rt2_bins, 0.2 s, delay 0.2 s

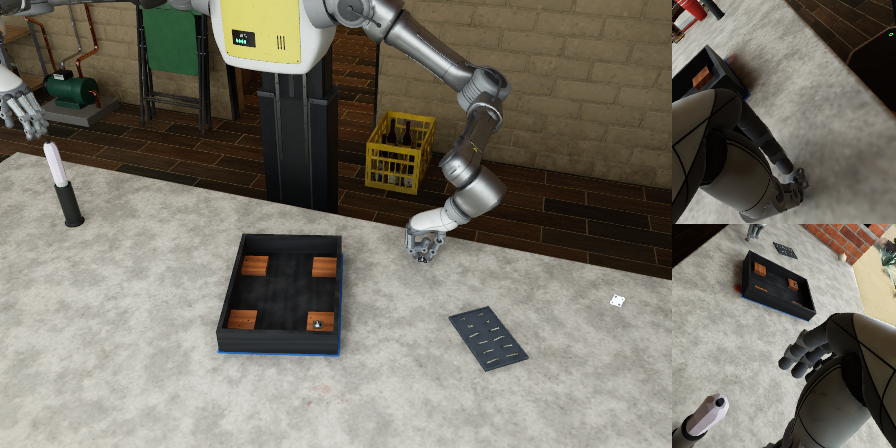R 586 -366 294, 0 0 -100, 17 98 0, 79, tips 11 4 134, 25 98 136, 6 99 136, -11 99 131. L 410 514 18, 0 0 -100, -8 100 0, 4, tips 16 -36 134, 17 -65 136, 7 -47 80, -11 -43 71. Base. Camera 1455 643 863, -77 -25 -59, -31 95 0

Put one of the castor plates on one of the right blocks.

0 128 128 128 128 128 128 61 128 128 128 128 128 128 128 128 128 128 128 128 128 128 128 128 128 128 244 128 128 128 127 127 128 128 128 128 128 128 128 128 128 128
